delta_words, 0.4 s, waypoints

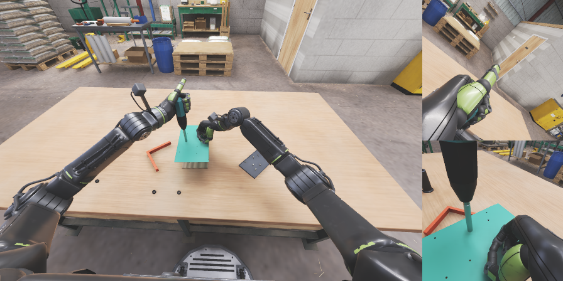R -49 490 453, -42 87 -27, -54 0 84, 0, tips 19 39 105, 20 50 106, 7 44 67, -10 42 59, -21 40 54. L -49 285 464, 96 11 27, 27 -2 -96, 0, tips 65 -96 80, 22 -36 68, 5 -35 71, -11 -35 73, -28 -42 78. Base. Head 2 47. Camera 1366, 0 73 68, 100 0 0

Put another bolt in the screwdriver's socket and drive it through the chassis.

R right 28 up 25 near 5 ccw 3 tipright 1 open 7t499492502i498512501m500500503r500498507l500499505 L up 7 away 1 tipright 1t500500500i500498495m500497494r500499495l500501498 B500500500
